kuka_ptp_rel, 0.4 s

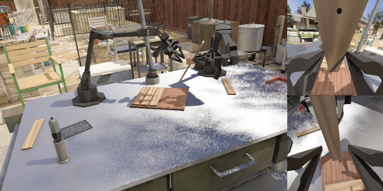R joints 65 19 71 -11 50 25, 333 49 240, 41 52 -75, 72 -69 -9, 54. L joints 25 32 79 83 104 -111, 375 109 239, -64 -77 -2, -77 64 2, 41. Camera 1384 -551 574, -86 29 -41, 35 93 -8

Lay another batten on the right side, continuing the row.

R: PTP_REL {A1 0.75, A2 0.79, A3 -1.90, A4 -3.71, A5 -1.51, A6 -3.63}
L: PTP_REL {A1 0.28, A2 0.69, A3 -0.83, A4 1.24, A5 0.18, A6 -0.65}
L: GRIP(37.1)
